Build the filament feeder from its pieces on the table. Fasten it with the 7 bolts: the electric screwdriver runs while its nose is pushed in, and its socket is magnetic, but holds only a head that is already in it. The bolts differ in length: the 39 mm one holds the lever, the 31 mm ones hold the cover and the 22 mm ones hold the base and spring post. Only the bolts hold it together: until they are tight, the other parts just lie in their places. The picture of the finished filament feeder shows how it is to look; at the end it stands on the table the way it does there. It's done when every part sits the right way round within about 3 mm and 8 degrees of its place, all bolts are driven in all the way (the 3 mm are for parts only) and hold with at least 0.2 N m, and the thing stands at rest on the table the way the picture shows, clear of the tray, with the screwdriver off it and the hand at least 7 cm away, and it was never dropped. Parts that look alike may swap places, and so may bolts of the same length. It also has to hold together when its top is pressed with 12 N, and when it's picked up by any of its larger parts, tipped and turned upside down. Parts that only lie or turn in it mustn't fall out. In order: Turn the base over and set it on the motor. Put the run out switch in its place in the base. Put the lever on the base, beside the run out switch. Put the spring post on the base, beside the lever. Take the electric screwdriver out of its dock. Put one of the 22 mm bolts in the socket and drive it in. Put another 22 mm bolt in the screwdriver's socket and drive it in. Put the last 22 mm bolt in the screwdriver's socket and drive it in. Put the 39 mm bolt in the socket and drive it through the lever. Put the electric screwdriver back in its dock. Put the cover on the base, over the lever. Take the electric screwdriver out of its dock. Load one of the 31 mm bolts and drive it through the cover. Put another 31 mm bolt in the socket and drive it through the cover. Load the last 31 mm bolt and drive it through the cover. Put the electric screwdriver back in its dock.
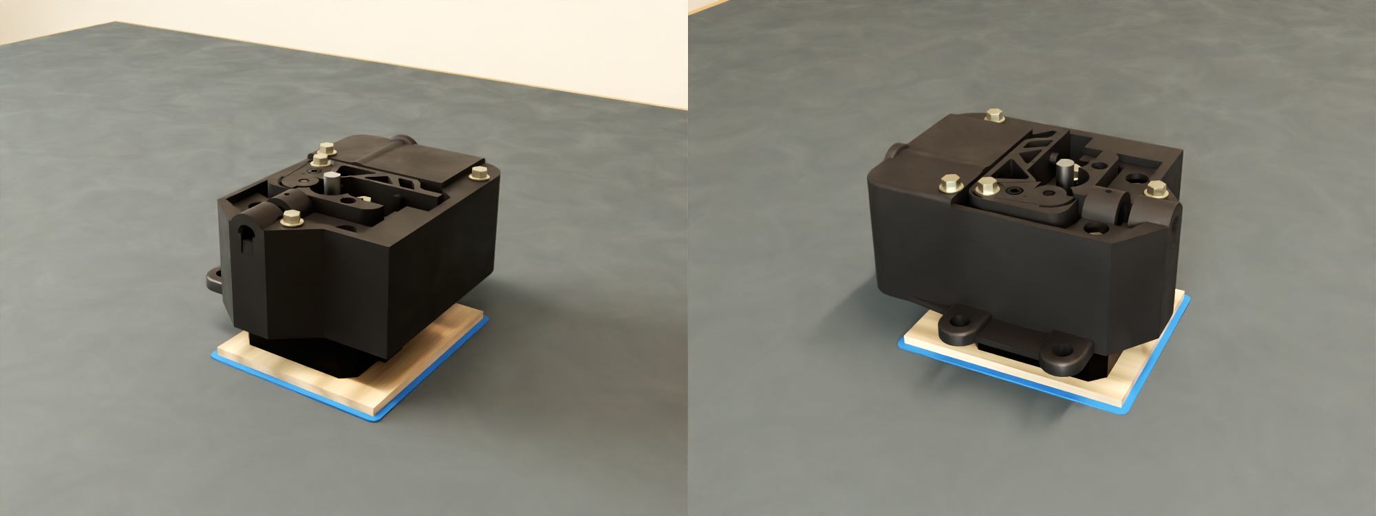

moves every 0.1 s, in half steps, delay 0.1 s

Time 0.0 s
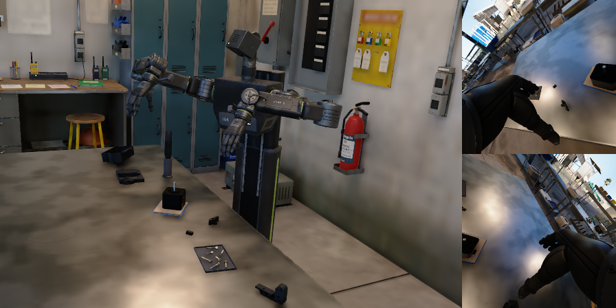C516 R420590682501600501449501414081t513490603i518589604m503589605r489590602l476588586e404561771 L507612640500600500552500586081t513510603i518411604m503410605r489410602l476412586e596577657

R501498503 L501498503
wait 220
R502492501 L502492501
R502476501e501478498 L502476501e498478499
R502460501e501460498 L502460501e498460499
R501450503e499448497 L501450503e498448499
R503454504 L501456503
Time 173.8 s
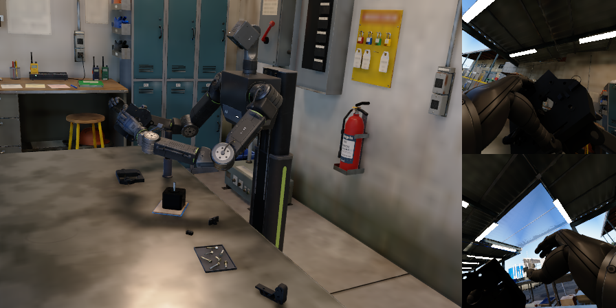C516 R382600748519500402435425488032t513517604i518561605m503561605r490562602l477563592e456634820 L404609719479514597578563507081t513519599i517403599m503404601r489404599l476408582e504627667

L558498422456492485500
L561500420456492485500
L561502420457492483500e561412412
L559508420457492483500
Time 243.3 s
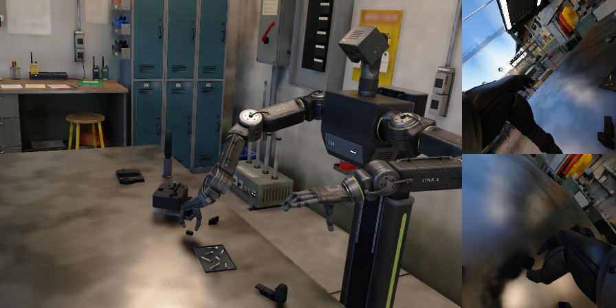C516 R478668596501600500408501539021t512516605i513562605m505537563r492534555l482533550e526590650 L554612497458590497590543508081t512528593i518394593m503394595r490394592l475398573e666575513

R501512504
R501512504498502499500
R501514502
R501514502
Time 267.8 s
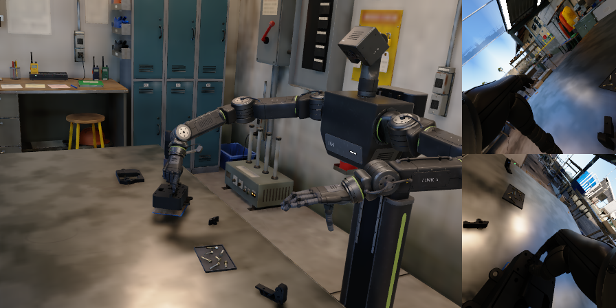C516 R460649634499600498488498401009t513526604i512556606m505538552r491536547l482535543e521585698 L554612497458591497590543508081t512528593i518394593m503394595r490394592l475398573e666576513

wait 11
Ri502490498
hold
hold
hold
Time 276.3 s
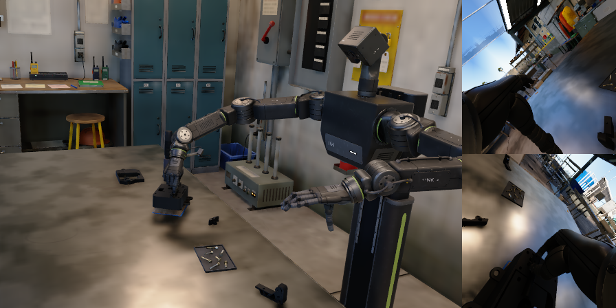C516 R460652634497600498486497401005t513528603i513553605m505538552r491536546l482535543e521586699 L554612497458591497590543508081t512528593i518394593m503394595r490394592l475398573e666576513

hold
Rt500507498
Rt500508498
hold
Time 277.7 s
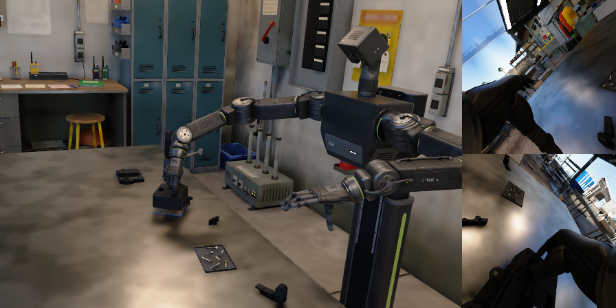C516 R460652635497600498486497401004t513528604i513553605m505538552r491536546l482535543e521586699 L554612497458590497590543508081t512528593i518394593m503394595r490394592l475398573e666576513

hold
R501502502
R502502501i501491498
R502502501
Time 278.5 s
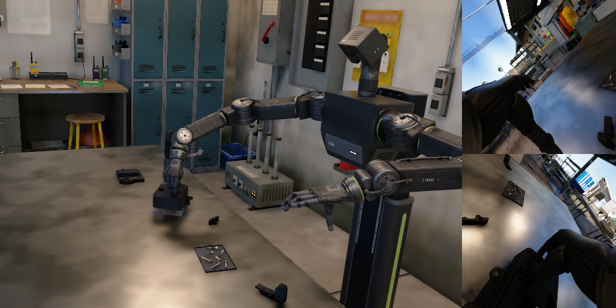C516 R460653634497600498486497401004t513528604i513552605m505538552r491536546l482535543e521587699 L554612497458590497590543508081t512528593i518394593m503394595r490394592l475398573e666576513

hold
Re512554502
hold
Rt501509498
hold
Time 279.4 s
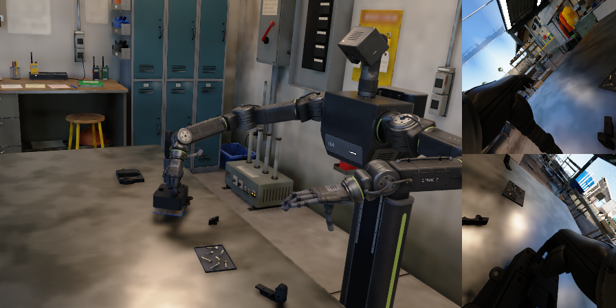C516 R460653634497600498486497401005t513528604i513552605m505538552r491536546l482535543e523593699 L554612497458590497590543508081t512528593i518394593m503394595r490394592l475398573e666576513

hold
hold
hold
hold
hold
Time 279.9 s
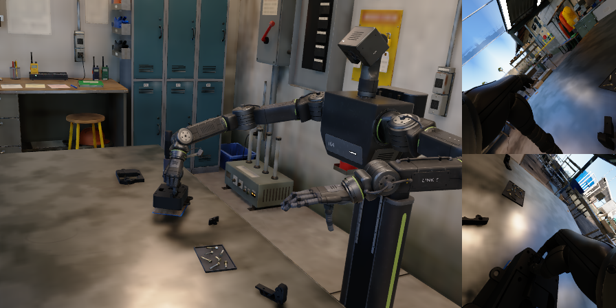C516 R460653634497600498486497401005t513527604i513551605m505538552r491536546l482535543e523593699 L554612497458590497590543508081t512528593i518394593m503394595r490394592l475398573e666576513

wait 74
R501498502
R501496502t500506498i501494498
Rt500501500i500499500
Rt500499500i500501500
Rt500498500i500501500
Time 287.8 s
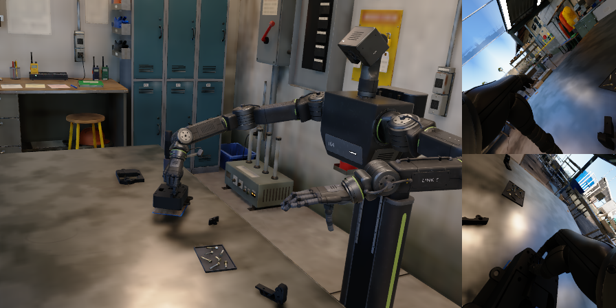C516 R460652635497600498486497401006t512527605i513552605m505538552r491536546l482535543e523593700 L554612497458590497590543508081t512528593i518394593m503394595r490394592l475398573e666576513

Rt500496500i500503500m500500501r500500501l500500501
Rt500496500i500503500
Rt500492500i500508500m500499503r500499503l500499502
Rt500494500i500505500m500500505r500499504l500499504
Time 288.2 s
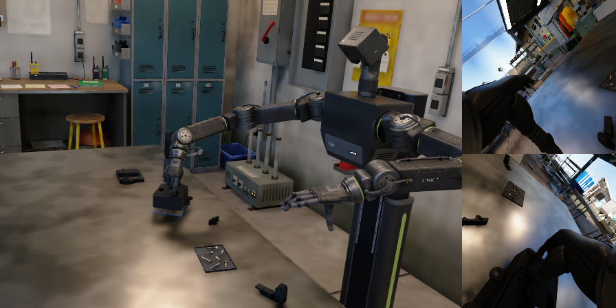C516 R460652635497600498486497401011t513523605i513556605m505538553r491536547l482535544e523593700 L554612497458590497590543508081t512528593i518394593m503394595r490394592l475398573e666576513

Rt500496500m500500505r500499504l500498504
Rm500500505r500499505l500499504
R502492501m500499504
R502478501m500499503r500499503l500500502
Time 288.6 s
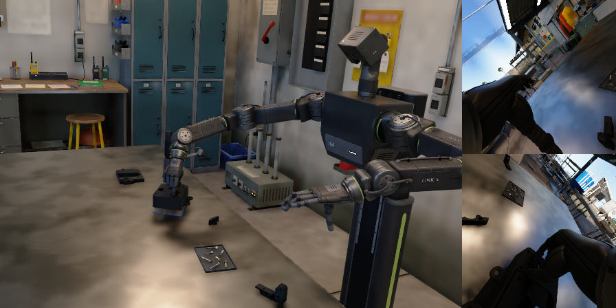C516 R460652635497600498486497401018t513518605i513560605m505537559r491534553l482533548e523593700 L554612497458590497590543508081t512528593i518394593m503394595r490394592l475398573e666576513

R502462501m500500502
R502452501
R504454499m500500501
R504468501
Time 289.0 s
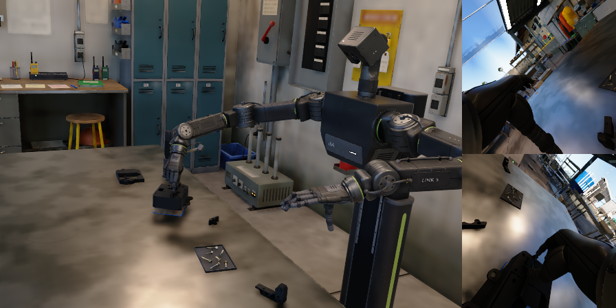C516 R460648634497600498486497401018t513518605i513560605m505537562r491534555l482533550e523591701 L554612497458590497590543508081t512528593i518394593m503394595r490394592l475398573e666576513

hold
hold
hold
hold
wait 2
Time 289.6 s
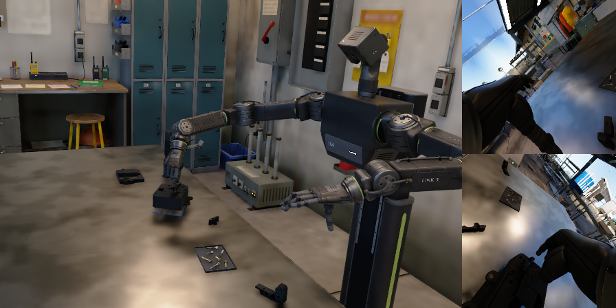C516 R460644634497600498486497401018t513518605i513560605m505536562r491533555l482533550e522590702 L554612497458591497590543508081t512528593i518394593m503394595r490394592l475398573e666576513

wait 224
R502494501
R502480501
R500470500
R499464502
R502468501
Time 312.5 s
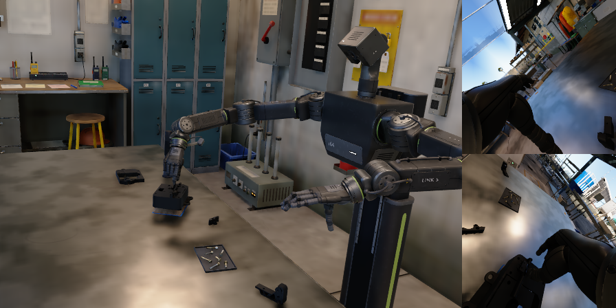C516 R460641634497600498486497401018t513518605i513560605m505536562r491533555l482533550e522589702 L554612497458591497590543508081t512528593i518394593m503394595r490394592l475398573e666576513

hold
hold
hold
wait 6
B507505500
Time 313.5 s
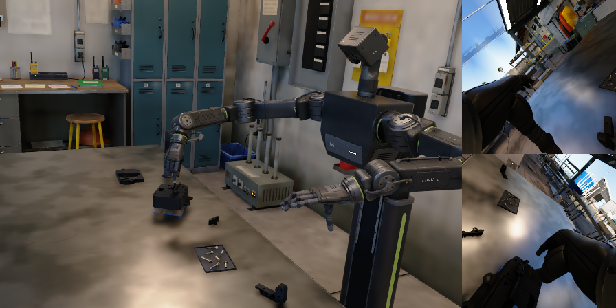C516 R460638634497600498486497401018t513518605i513560605m505536562r491533555l482533550e522587703 L554612497458590497590543508081t512528593i518394593m503394595r490394592l475398573e666576513

B518513499
B529522498
B538529498
B545533498
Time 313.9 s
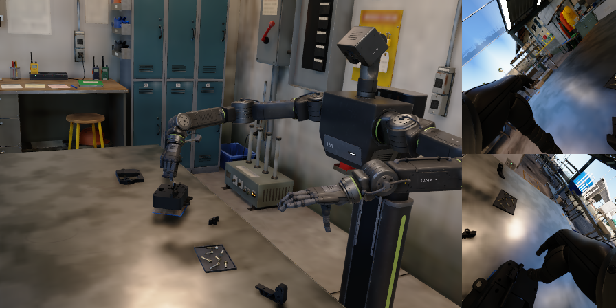C516 R457637628497600497486497401018t513518605i513560605m505536562r491533555l482533550e518587695 L550611491457590496590543507081t512528593i518394593m503394595r490394592l475398573e662576505

R501498498 B547534497
B544533497
B538529498
B529522499
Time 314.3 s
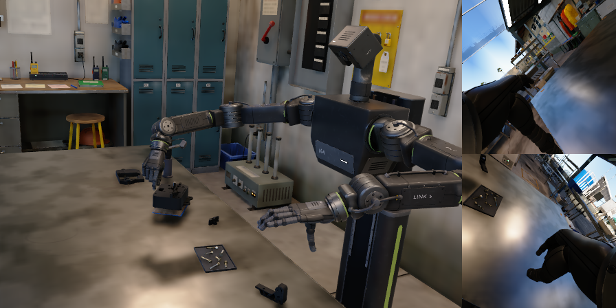C516 R445638607497600498485498401018t513518605i513560605m505536562r491533555l482533550e508587675 L537612468458591497590542507081t512528593i518394593m503394595r490394592l475398573e650576483

B517513499
hold
hold
hold
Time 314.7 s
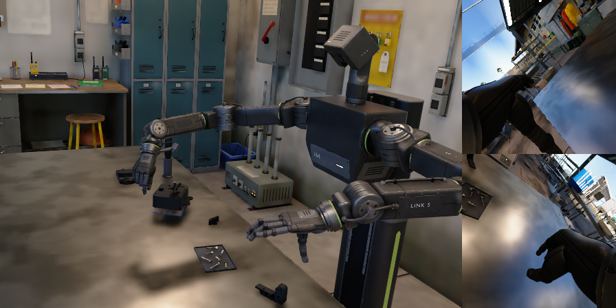C516 R440638598497600498485498401018t513518605i513560605m505536562r491533555l482533550e504587666 L532612459458591497590542507081t512528593i518394593m503394595r490394592l475398573e646576474

hold
hold
hold
hold
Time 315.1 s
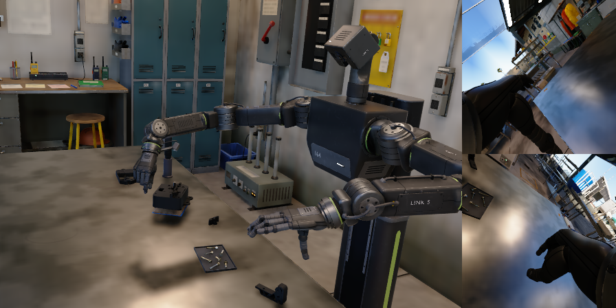C516 R440638599497600498485497401018t513518605i513560605m505536562r491533555l482533550e504587666 L533612460458591497590542506081t512528593i518394593m503394595r490394592l475398573e645576474

hold
hold
hold
hold
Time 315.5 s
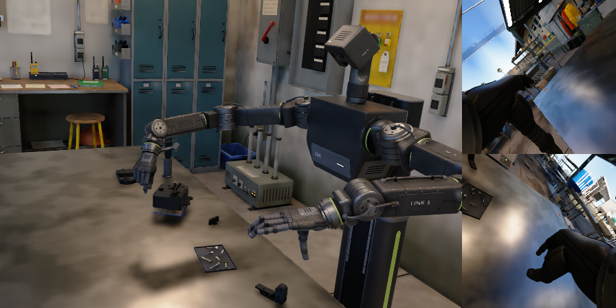C516 R441637599497600498485497401018t513518605i513560605m505536562r491533555l482533550e504587666 L533611460458590497590543506081t512528593i518394593m503394595r490394592l475398573e646576474

hold
hold
hold
hold
hold
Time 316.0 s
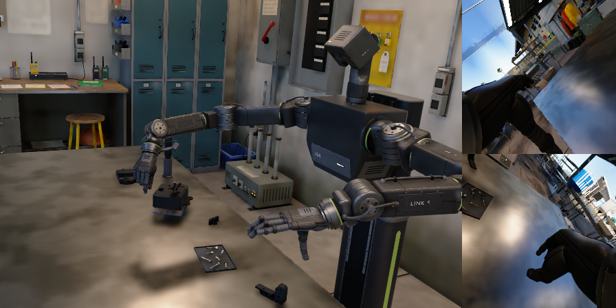C516 R441638599497600498485497401018t513518605i513560605m505536562r491533555l482533550e504587666 L533612460458591497590543506081t512528593i518394593m503394595r490394592l475398573e645576474

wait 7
R507500496t500501500i500499500
R524502482497504495500
R544506463495506488500
R566510442492510483500
R583512428491512479500
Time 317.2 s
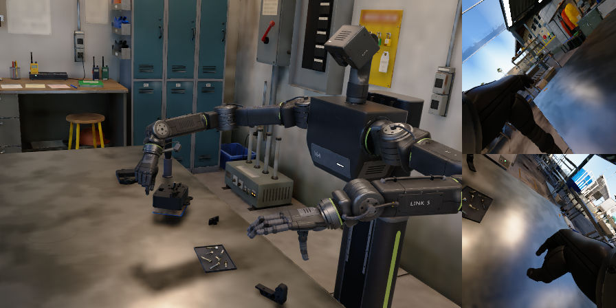C516 R444638596500600497483497401017t513519605i513560605m505536562r491533555l482533550e504588666 L533612460458591497590543506081t512528593i518394593m503394595r490394592l475398573e645576474

R594514418488512476500
R599514416488512476500e500510492
R601514416489514474500
R601512416489514474500
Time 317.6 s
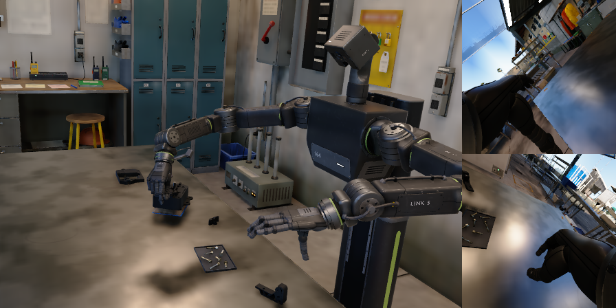C516 R458641583512599491476494403017t513519605i513560605m505536562r491533555l482533550e504590666 L533612460458591497590543506081t512528593i518394593m503394595r490394592l475398573e645576474

R601512416487514473500
R601514416487514473500e495514474
R599514416489514474500
R597516413489512474500
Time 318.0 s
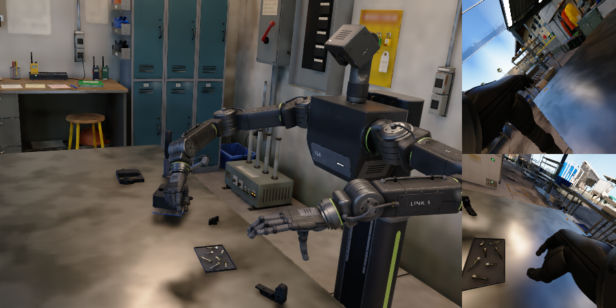C516 R475643568525595484467493406017t513519605i513560605m505536562r491533555l482533550e504592663 L533612460458591497590543507081t512528593i518394593m503394595r490394592l475398573e645576474

R598516411488512476500
R600518410488514476500
R600518412488514476500e497526445
R599516414486514475500
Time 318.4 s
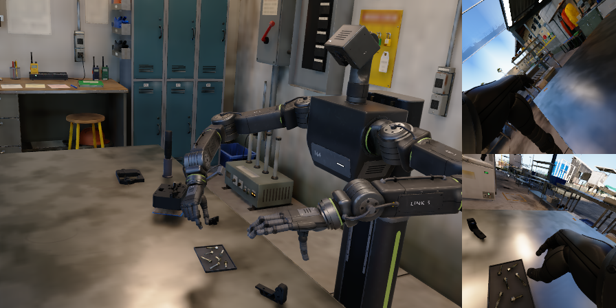C516 R492646553537590476459493409017t513519605i513560605m505536562r491533555l482533550e503595656 L533612460458591497590543507081t512528593i518394593m503394595r490394592l475398573e645576474

R599516416487514473500
R603516417487514473500
R603516417489514474500
R604516417488514476500
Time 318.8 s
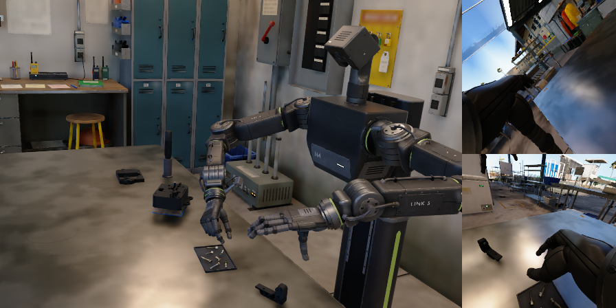C516 R509649538548581467450494413017t513519605i513560605m505536562r491533555l482533550e504601646 L533612460458590497590543507081t512528593i518394593m503394595r490394592l475398573e645576474

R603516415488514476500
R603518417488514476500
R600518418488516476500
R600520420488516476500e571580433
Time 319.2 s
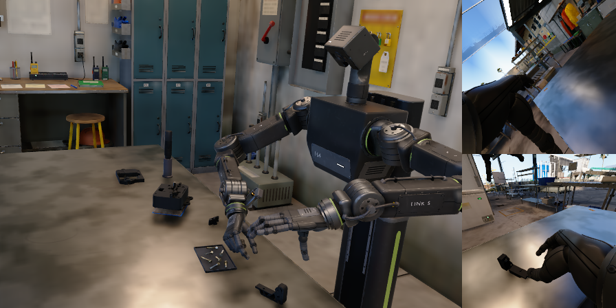C516 R526652523556572459443497418017t513519605i513559605m505536562r491533555l482533550e510613635 L533612460458591497590543507081t512528593i518394593m503394595r490394592l475398573e645576474

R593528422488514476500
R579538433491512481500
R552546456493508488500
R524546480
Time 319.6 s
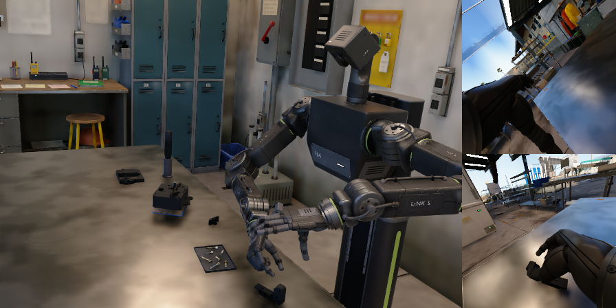C516 R542656509562561450437500422017t513519605i513559605m505536562r491533555l482533550e522626624 L533612460458591497590543507081t512528593i518394593m503394595r490394592l475398573e645576474

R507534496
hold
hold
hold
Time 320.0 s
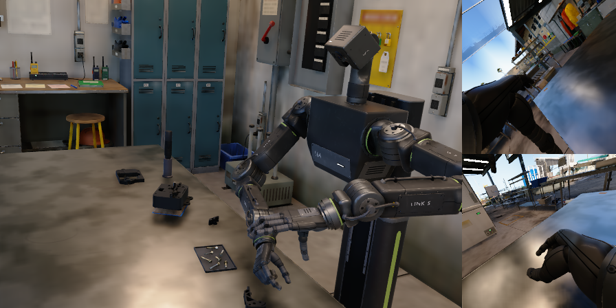C516 R546662506562558448435501424017t513519605i513559605m505536562r491533555l482533550e526629621 L533612460458591497590543506081t512528593i518394593m503394595r490394592l475398573e645576474

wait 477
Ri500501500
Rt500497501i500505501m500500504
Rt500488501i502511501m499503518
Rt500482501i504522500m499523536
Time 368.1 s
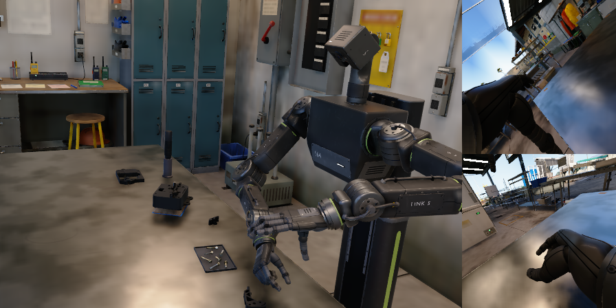C516 R545662506562559448435501424020t513517605i513563606m505536565r491533555l482533550e527630621 L533612460458590497590543507081t512528593i518394593m503394595r490394592l475398573e645576474

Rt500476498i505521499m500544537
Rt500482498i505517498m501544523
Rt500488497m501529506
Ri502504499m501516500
